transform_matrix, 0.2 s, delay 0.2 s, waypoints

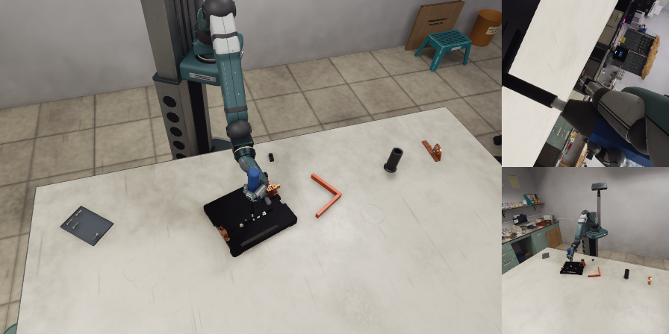R 407 -641 179, -14 -91 -39, 99 -15 1, 0, tips 64 97 79, 21 35 83, 6 28 68. Base. Camera 589 -1201 1047, -18 62 -76, 96 29 0
matrix: 0.066 0.988 -0.136 0.407 0.389 -0.151 -0.909 -0.641 -0.919 0.007 -0.394 0.179; gripper: 0.000; thumb: 0.064 0.097 0.079; index: 0.021 0.035 0.083; middle: 0.006 0.028 0.068
base: 0.000 0.000 0.000

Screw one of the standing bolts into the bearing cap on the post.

matrix: 0.067 0.988 -0.136 0.402 0.394 -0.151 -0.906 -0.622 -0.917 0.007 -0.400 0.219; thumb: 0.065 0.095 0.080; index: 0.021 0.034 0.072; middle: 0.005 0.032 0.058
base: 0.001 0.000 0.000
